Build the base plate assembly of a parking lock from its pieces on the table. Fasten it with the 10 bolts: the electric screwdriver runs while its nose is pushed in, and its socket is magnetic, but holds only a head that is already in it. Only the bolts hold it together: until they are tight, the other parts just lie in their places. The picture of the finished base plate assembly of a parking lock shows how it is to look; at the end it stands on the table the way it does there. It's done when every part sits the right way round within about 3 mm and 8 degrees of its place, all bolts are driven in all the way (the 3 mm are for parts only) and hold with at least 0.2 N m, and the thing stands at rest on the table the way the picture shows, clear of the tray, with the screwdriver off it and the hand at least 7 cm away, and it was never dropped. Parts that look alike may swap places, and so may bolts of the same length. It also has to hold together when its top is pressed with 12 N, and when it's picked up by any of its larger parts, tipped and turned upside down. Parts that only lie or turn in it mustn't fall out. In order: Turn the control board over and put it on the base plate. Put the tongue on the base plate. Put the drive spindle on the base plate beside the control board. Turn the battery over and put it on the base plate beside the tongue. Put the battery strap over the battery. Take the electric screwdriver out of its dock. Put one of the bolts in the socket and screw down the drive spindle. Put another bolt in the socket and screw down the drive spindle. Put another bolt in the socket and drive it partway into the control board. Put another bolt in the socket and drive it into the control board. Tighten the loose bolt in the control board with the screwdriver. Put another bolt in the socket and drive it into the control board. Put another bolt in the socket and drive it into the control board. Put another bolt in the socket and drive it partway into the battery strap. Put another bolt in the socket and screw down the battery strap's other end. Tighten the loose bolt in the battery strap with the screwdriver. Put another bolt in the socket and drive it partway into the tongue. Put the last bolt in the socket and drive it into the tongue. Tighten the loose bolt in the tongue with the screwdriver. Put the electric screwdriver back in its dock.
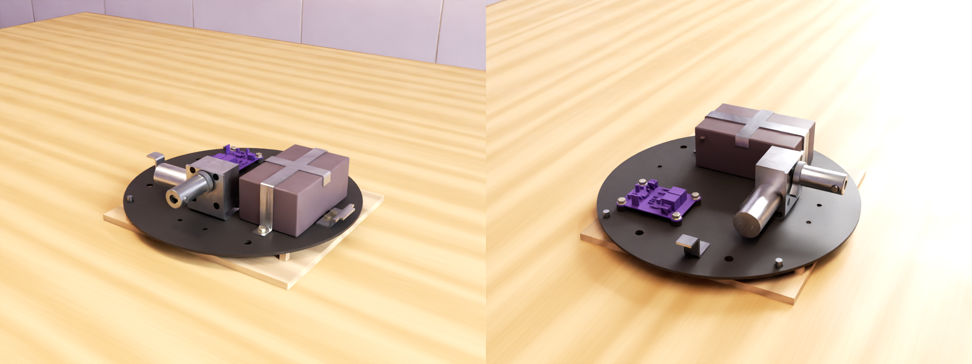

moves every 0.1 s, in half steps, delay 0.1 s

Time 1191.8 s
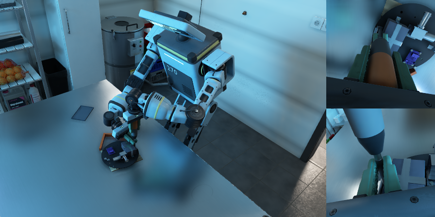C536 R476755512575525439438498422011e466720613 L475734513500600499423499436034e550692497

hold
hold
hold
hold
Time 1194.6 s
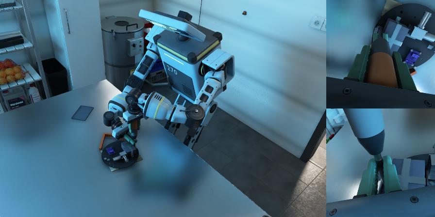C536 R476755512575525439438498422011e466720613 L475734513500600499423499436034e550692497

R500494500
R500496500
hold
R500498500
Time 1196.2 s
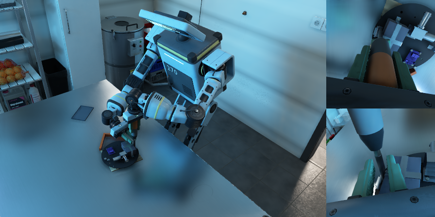C536 R473754514575525439437498422020e465721615 L475734513499600499423499436034e550692497

R476498505508522504500
R475500504509526506500
R472502503509528506500
R471502502508530507500e489522546
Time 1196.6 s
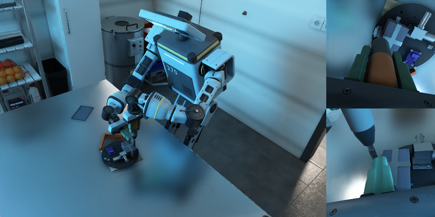C536 R468754516565531430427500432000e463727625 L475734513499600499423499436034e550692497

R480506500506524505500
R488508497505518504500
R496508495504510502500
R501508494
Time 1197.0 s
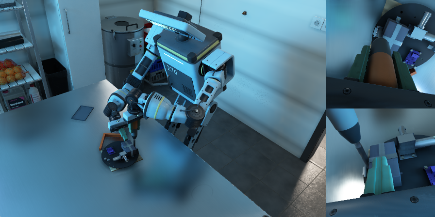C536 R463755516550537421416500446000e462731632 L475734513500600499423499436034e550692497

R502506496
R502502499 L500498500499500498500
hold
hold
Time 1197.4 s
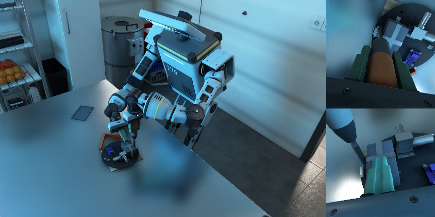C536 R463756515549538421415500448000e462731631 L475734513500600499423499436034e550692497

hold
hold
hold
R500504500
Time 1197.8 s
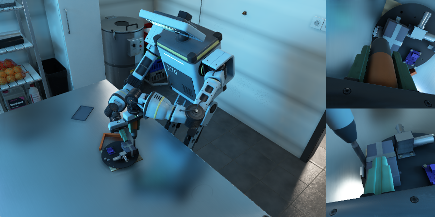C536 R463756515549538421415500448000e462731631 L475734513500600499423499436034e550692498

R500510500
R500514500
R500514500
R501518502
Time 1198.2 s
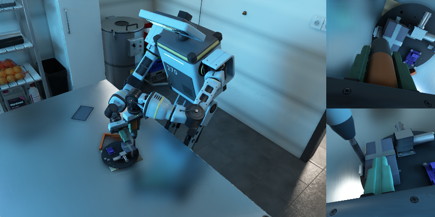C536 R463757515549537421415500448000e463731631 L475734513500600499423499436034e550692497

R501522502
R500526503
R501530504
R501532504
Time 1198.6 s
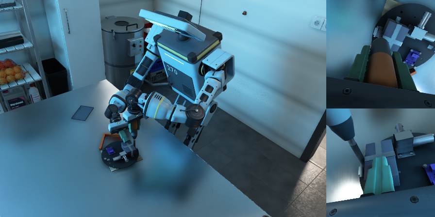C536 R463758515549535420415499448000e464731630 L475734513499600498423499436034e550692498

hold
R499534506507500502500
hold
hold
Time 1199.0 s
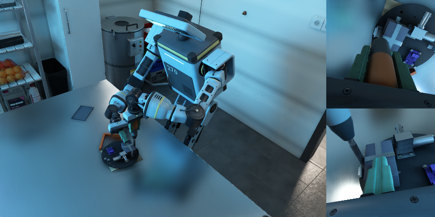C536 R463758515549534420415499448000e464731630 L475734514499600498423498436034e550692498

hold
hold
hold
Re530514493
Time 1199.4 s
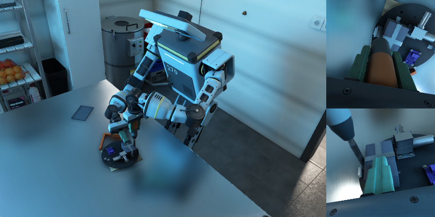C536 R463758515549533420415499448000e464732630 L475734514499600498423498436034e550692497

hold
hold
hold
hold
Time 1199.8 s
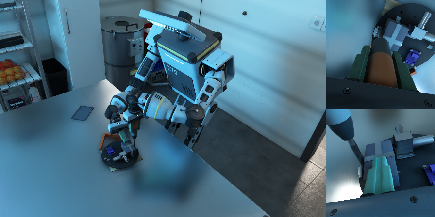C536 R463758515549534419415499448000e468733629 L475734513499600498423498436034e550692497

hold
hold
hold
L499494498
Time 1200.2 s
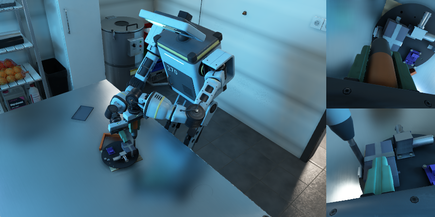C536 R463758515549533419415499448000e468733629 L475734514499600498423498436034e550692497

L499492498
L499490498
L499486498
L499484498
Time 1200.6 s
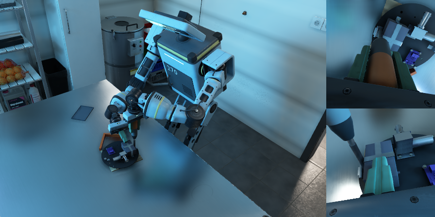C536 R463758514549533419415499448000e468733629 L475734513499600498423498436034e550692497

L499482498
L499478498
L499476498
L500498500
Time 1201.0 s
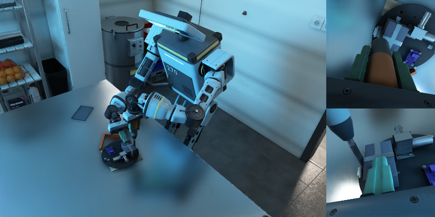C536 R463758514549533419415499448000e468733629 L475734513500600499423499436034e550692497

hold
L500498500
hold
hold
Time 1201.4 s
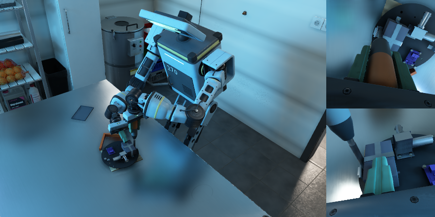C536 R463758514549534419415499448000e468733629 L475734514500600498423498436034e549692498

hold
hold
hold
hold
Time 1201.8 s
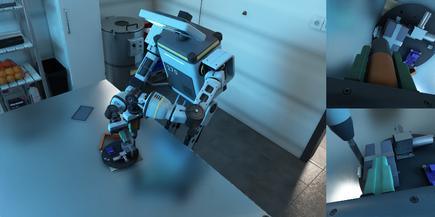C536 R463758514549534419415499448000e468733629 L475734514500600498423499436034e549692498

hold
hold
hold
hold
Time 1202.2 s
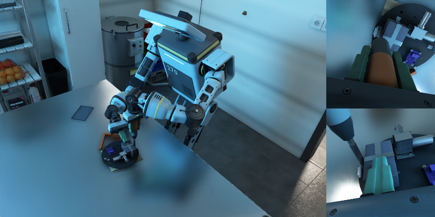C536 R463758514549534419415499448000e468733629 L475734514500600498423498436034e549692498

hold
hold
hold
hold
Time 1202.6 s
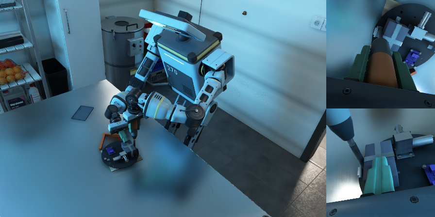C536 R463758514549534419415499448000e468733629 L475734514499600498423498436034e550692498

hold
hold
hold
hold
